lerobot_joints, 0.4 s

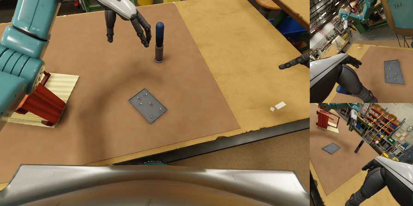R joints 13 60 33 124 95 -99 -4, 375 -370 1008, -8 12 -99, 82 58 0, 70, tips 15 -13 123, 15 101 125, 7 43 75. L joints 75 19 -36 81 86 -103 -45, 525 91 996, -4 -2 -100, 13 99 -2, 96, tips 15 12 123, 24 -106 124, 6 -106 126. Torso joints 245. Base. Camera 158 -1 1280, 46 1 -89, 2 -100 0
{"right_j1.pos": 12.9, "right_j2.pos": 60.1, "right_j3.pos": 33.3, "right_j4.pos": 123.9, "right_j5.pos": 94.6, "right_j6.pos": -99.0, "right_j7.pos": -4.3, "right_grip.pos": 73, "right_thumb_x.pos": 14.9, "right_thumb_y.pos": -12.6, "right_thumb_z.pos": 122.9, "right_index_x.pos": 15.4, "right_index_y.pos": 101.1, "right_index_z.pos": 125.2, "right_middle_x.pos": 6.5, "right_middle_y.pos": 43.4, "right_middle_z.pos": 74.7, "left_j1.pos": 75.3, "left_j2.pos": 19.2, "left_j3.pos": -36.2, "left_j4.pos": 81.1, "left_j5.pos": 86.2, "left_j6.pos": -102.5, "left_j7.pos": -44.7, "left_grip.pos": 100, "left_thumb_x.pos": 15.2, "left_thumb_y.pos": 11.9, "left_thumb_z.pos": 123.1, "left_index_x.pos": 23.9, "left_index_y.pos": -106.3, "left_index_z.pos": 124.1, "left_middle_x.pos": 6.3, "left_middle_y.pos": -105.8, "left_middle_z.pos": 125.7, "t1.pos": 245.4, "forward.pos": 0.0, "left.pos": 0.0, "turn_left.pos": 0.0}

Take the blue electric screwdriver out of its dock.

{"right_j1.pos": 13.0, "right_j2.pos": 60.3, "right_j3.pos": 33.1, "right_j4.pos": 124.2, "right_j5.pos": 94.7, "right_j6.pos": -98.9, "right_j7.pos": -3.8, "right_grip.pos": 73, "right_thumb_x.pos": 14.9, "right_thumb_y.pos": -12.6, "right_thumb_z.pos": 122.9, "right_index_x.pos": 16.0, "right_index_y.pos": 105.6, "right_index_z.pos": 123.6, "right_middle_x.pos": 6.2, "right_middle_y.pos": 43.3, "right_middle_z.pos": 75.2, "left_j1.pos": 75.0, "left_j2.pos": 19.5, "left_j3.pos": -35.9, "left_j4.pos": 81.3, "left_j5.pos": 86.3, "left_j6.pos": -102.4, "left_j7.pos": -44.8, "left_grip.pos": 100, "left_thumb_x.pos": 15.3, "left_thumb_y.pos": 11.9, "left_thumb_z.pos": 123.3, "left_index_x.pos": 23.8, "left_index_y.pos": -106.3, "left_index_z.pos": 124.2, "left_middle_x.pos": 6.2, "left_middle_y.pos": -105.3, "left_middle_z.pos": 125.7, "t1.pos": 245.4, "forward.pos": 6.0, "left.pos": -31.2, "turn_left.pos": -0.3}
